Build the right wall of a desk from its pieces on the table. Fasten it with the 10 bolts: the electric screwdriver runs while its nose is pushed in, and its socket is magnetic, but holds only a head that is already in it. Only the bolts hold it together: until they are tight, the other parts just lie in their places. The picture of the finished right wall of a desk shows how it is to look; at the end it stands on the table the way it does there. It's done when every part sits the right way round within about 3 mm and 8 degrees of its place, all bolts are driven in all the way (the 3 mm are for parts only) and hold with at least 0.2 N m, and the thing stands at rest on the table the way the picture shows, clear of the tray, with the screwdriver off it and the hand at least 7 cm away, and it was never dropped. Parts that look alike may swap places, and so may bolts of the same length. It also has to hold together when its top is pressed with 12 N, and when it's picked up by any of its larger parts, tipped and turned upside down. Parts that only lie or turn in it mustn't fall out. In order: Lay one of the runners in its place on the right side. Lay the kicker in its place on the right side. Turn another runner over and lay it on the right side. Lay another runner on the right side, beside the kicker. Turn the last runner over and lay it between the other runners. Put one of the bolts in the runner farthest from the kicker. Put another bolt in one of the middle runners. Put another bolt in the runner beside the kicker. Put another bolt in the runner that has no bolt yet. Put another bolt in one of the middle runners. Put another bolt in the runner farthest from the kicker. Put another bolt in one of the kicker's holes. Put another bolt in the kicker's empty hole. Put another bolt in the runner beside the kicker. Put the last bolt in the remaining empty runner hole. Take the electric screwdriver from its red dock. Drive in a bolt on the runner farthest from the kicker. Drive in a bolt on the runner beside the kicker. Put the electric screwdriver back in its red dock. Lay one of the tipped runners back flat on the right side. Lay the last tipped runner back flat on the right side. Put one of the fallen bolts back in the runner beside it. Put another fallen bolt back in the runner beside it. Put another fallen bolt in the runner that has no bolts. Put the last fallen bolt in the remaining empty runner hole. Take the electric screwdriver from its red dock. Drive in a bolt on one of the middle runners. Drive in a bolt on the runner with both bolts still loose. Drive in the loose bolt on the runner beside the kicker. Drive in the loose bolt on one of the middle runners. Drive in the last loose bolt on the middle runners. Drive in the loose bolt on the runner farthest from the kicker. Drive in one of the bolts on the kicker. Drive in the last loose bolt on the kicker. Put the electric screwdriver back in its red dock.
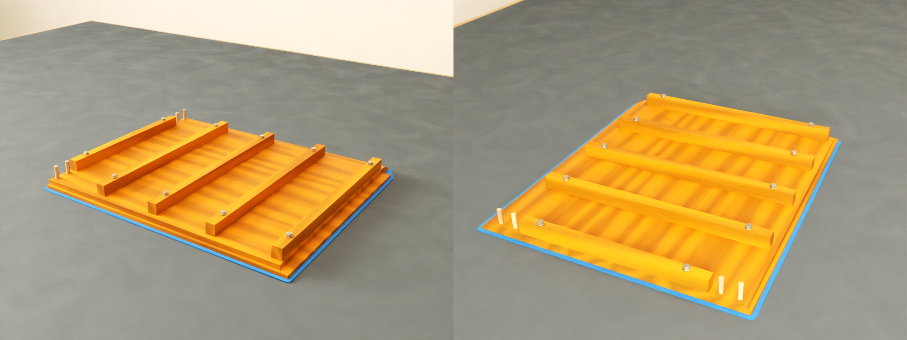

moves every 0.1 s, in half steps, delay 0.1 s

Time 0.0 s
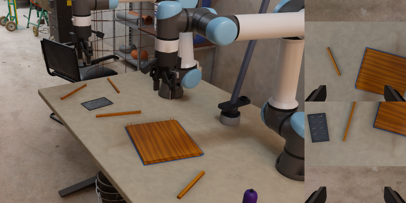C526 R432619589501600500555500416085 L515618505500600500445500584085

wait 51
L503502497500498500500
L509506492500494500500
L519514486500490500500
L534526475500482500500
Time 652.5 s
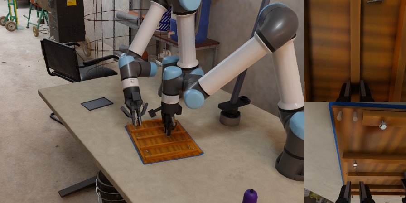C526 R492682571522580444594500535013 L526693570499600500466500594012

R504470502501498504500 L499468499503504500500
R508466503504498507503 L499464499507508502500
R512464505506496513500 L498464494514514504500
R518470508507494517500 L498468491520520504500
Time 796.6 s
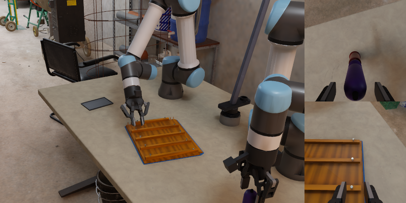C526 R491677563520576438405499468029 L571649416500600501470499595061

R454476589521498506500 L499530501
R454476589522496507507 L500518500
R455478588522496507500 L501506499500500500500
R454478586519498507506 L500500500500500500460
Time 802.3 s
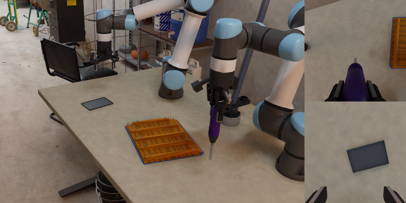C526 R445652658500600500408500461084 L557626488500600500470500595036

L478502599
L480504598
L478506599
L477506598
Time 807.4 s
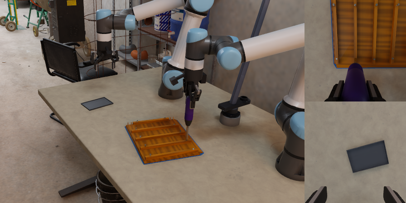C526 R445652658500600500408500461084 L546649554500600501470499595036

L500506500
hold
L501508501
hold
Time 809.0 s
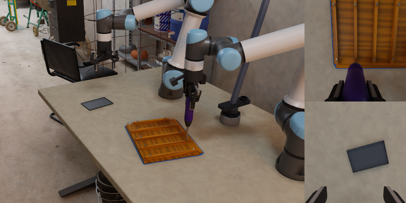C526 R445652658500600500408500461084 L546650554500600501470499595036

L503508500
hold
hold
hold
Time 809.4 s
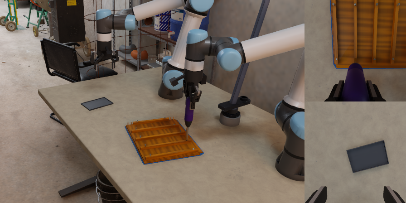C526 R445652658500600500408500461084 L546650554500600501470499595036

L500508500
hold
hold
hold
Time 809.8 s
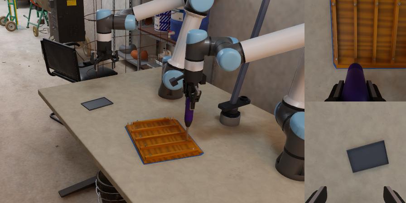C526 R445652658500600500408500461084 L546650555500600501470499595036

hold
L501508499
hold
hold
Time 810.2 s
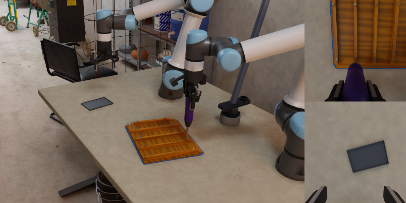C526 R445652658500600500408500461084 L546650554500600501470499595036

hold
hold
hold
L501508501
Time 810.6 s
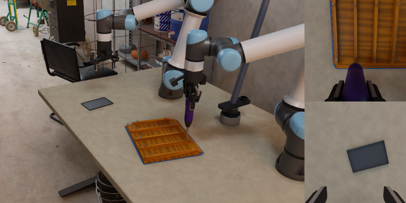C526 R445652658500600500408500461084 L546650554500600501470499595036

hold
hold
L501508499
hold
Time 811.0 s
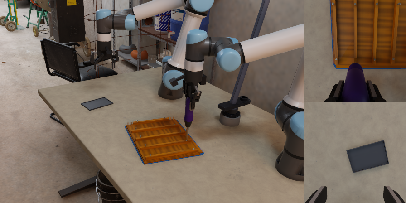C526 R445652658500600500408500461084 L546650555500600501470499595036

hold
hold
hold
hold
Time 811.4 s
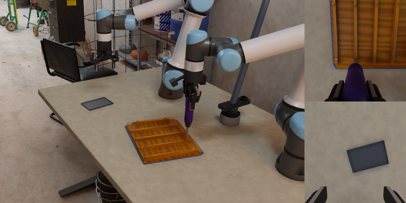C526 R445652658500600500408500461084 L546651554500600501470499595036

hold
L501508499
hold
hold
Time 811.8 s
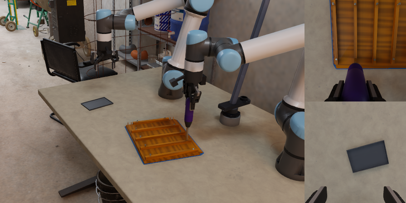C526 R445652658500600500408500461084 L546651554500600501470499595036

L501508501
hold
hold
L501508499
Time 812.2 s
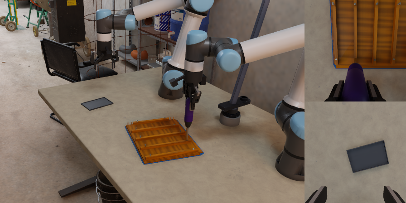C526 R445652658500600500408500461084 L546651555500600501470499595036

hold
hold
hold
hold
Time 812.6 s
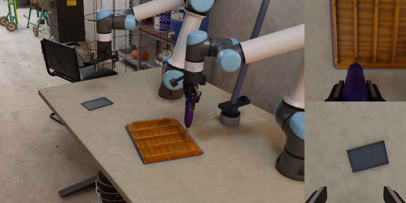C526 R445652658500600500408500461084 L546651554500600501470499595036

hold
hold
L501508499
hold
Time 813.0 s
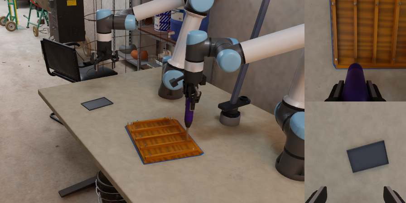C526 R445652658500600500408500461084 L546651554500600501469499595036

hold
hold
hold
hold
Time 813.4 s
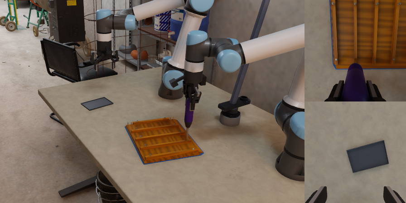C526 R445652658500600500408500461084 L546651554500600501470499595036

hold
hold
L501508501
hold
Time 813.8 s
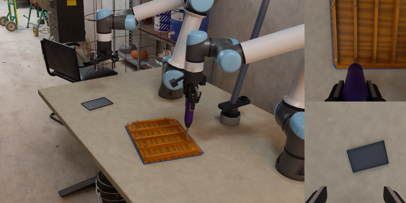C526 R445652658500600500408500461084 L546651554500600501470499595036

hold
L501508499
hold
hold
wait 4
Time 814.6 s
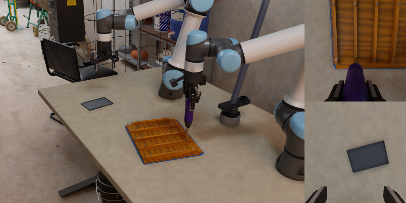C526 R445652658500600500408500461084 L546651555500600501470499595036

hold
L501506499
L501502499
L501500499
L503500500
hold
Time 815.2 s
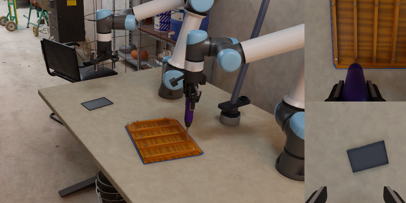C526 R445652658500600500408500461084 L546650554500600501470499595036

hold
hold
hold
hold
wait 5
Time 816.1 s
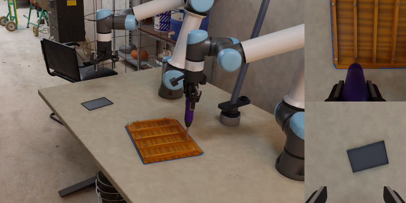C526 R445652658500600500408500461084 L546650554500600501470499595036

hold
hold
hold
hold
hold
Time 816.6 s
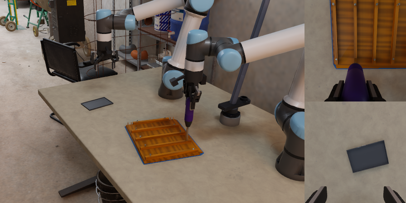C526 R445652658500600500408500461084 L546650554500600501470499595036

hold
hold
hold
hold
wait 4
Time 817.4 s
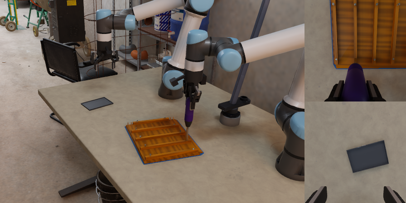C526 R445652658500600500408500461084 L546650554500600501470499595036

hold
hold
hold
hold
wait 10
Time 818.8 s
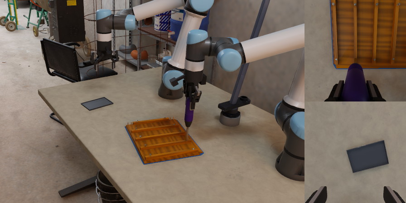C526 R445652658500600500408500461084 L546650554500600501470499595036

hold
hold
hold
hold
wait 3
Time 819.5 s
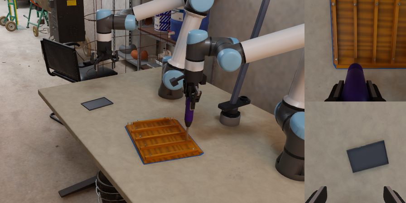C526 R445652658500600500408500461084 L546650554500600501470499595036

hold
hold
hold
hold
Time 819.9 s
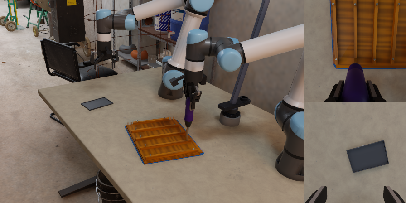C526 R445652658500600500408500461084 L546650554500600501470499595036

hold
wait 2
L500500500
L500498500
L501490499
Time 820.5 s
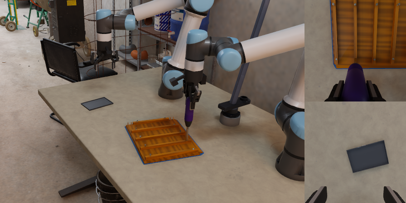C526 R445652658500600500408500461084 L546650555500600501470499595036

L500478500
L495468507
L491466516
L484472533
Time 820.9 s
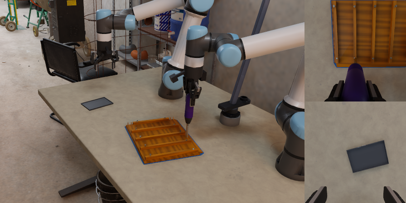C526 R445652658500600500408500461084 L546646556500600500470500595036

L477482550
L474492555
L476496554
L482498543
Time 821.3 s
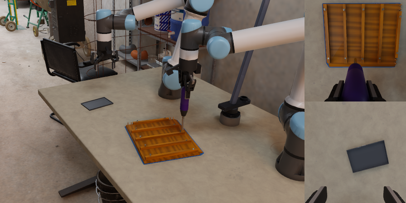C526 R445652658500600500408500461084 L541643566500600500470500595036

L488500529
L495498515
L498498504
hold
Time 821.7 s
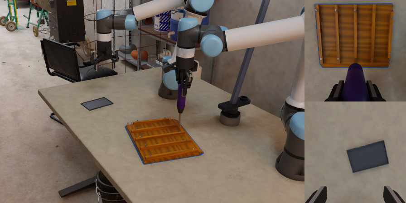C526 R445652658500600500408500461084 L539643571500600500470500595036

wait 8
L503500500
L504504499
L506510500
L507516502
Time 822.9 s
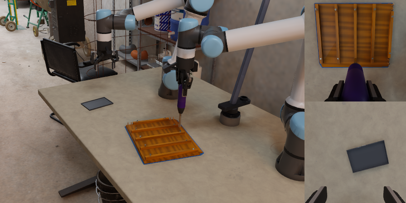C526 R445652658500600500408500461084 L539643571500600501470499595036

L507516502
L506512500
L503506500
L500502500
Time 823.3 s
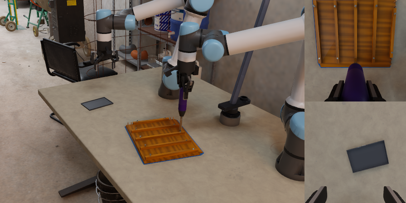C526 R445652658500600500408500461084 L541647572500600500470500595036

hold
hold
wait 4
L500500500
L500502500
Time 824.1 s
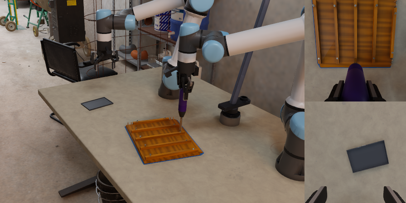C526 R445652658500600500408500461084 L541648572500600501470499595036

L500504500
L500506500
L500506500
L501504499
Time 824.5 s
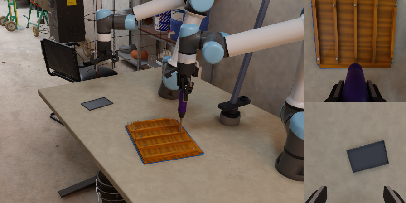C526 R445652658500600500408500461084 L541649572500600501470499595036

L501506499
hold
L500506500
hold
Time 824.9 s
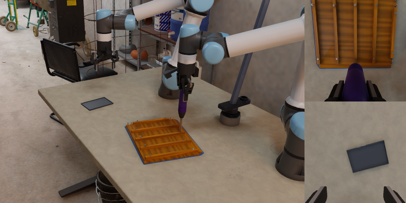C526 R445652658500600500408500461084 L541649572500600501470499595036

L500508500
hold
L501506499
L501506499
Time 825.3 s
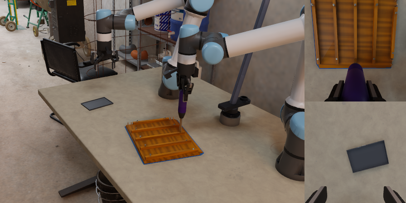C526 R445652658500600500408500461084 L540649572500600501470499595036

hold
hold
L500508500
hold
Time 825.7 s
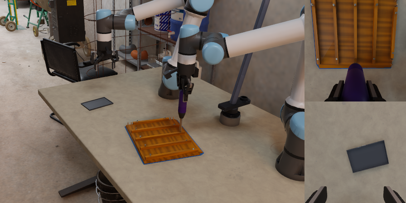C526 R445652658500600500408500461084 L541649572500600501470499595036

hold
L501506499
hold
L501508499
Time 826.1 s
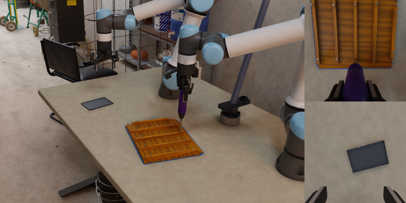C526 R445652658500600500408500461084 L541650572500600501470499595036

hold
hold
hold
hold
